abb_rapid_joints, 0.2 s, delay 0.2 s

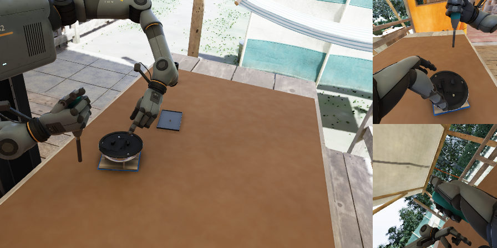R joints 6 58 -30 123 35 23 111, 517 -105 1084, -1 94 33, 98 -4 17, 0, tips 69 94 78, 24 36 85, 6 25 71, -12 22 63. L joints 77 67 -99 91 -26 39 135, 528 77 895, -37 -33 -87, -62 78 -3, 61, tips 17 6 123, 28 -99 125, 6 -44 75, -13 -40 66. Torso joints 611. Base. Camera 1046 -617 1478, -35 76 -55, 87 48 10
T_ROB_R: MoveAbsJ [5.6,58.2,-30.5,123.0,35.3,23.0,110.7], vmax, fine, tool0;
T_ROB_R: g_MoveTo 0.0;
T_ROB_R: Set_thumb [68.6,94.2,78.1];
T_ROB_R: Set_index [23.5,35.8,84.7];
T_ROB_R: Set_middle [5.6,25.4,70.5];
T_ROB_R: Set_ring [-11.6,22.3,63.0];
T_ROB_L: MoveAbsJ [76.6,67.2,-99.5,91.0,-26.1,38.7,134.6], vmax, fine, tool0;
T_ROB_L: g_MoveTo 60.9;
T_ROB_L: Set_thumb [16.6,5.9,123.4];
T_ROB_L: Set_index [28.3,-98.9,125.3];
T_ROB_L: Set_middle [5.6,-44.1,74.9];
T_ROB_L: Set_ring [-13.1,-40.4,66.4];
Set_torso [611.1];
Set_base [0.0,0.0,0.0];

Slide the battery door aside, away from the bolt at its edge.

T_ROB_R: MoveAbsJ [5.6,58.5,-30.3,123.2,35.3,22.7,110.7], vmax, fine, tool0;
T_ROB_R: Set_thumb [66.1,95.3,78.8];
T_ROB_R: Set_index [23.6,34.4,78.8];
T_ROB_R: Set_middle [5.6,26.4,65.0];
T_ROB_R: Set_ring [-11.7,25.2,57.7];
T_ROB_L: MoveAbsJ [85.9,63.3,-106.6,95.1,-40.1,27.7,140.9], vmax, fine, tool0;
T_ROB_L: g_MoveTo 42.7;
T_ROB_L: Set_thumb [16.6,-2.8,123.7];
T_ROB_L: Set_index [26.5,-78.3,109.4];
T_ROB_L: Set_middle [5.6,-44.1,74.8];
T_ROB_L: Set_ring [-13.3,-40.4,66.5];
Set_base [-0.1,0.0,0.0];
